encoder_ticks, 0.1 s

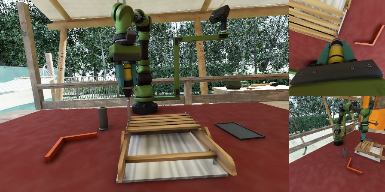R joints -19 15 -29 95 -17 85 110, 399 -40 217, -1 0 -100, 55 -84 0, 34. Camera 864 39 243, -99 -4 -16, -4 100 -5
1835,2223,1715,3134,1854,3014,3298,34

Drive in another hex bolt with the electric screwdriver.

1836,2223,1715,3141,1858,3003,3301,24
